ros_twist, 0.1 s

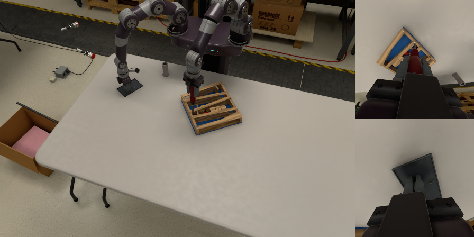R 346 -453 15, 0 0 -100, -68 -74 0, 10. L 476 33 258, 2 -1 -100, -35 -94 0, 34. Base. Camera 1487 335 1372, -58 -23 -78, -32 95 -4

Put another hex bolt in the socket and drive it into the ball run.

right_twist: {linear: {x: 0.000, y: 0.000, z: 0.000}, angular: {x: 0.00, y: 0.00, z: 0.00}}
right_gripper: {position: 0.010}
left_twist: {linear: {x: 0.000, y: -0.002, z: 0.005}, angular: {x: 0.00, y: 0.00, z: 0.00}}
left_gripper: {position: 0.025}
cmd_vel: {linear: {x: 0.000, y: 0.000}, angular: {z: 0.00}}
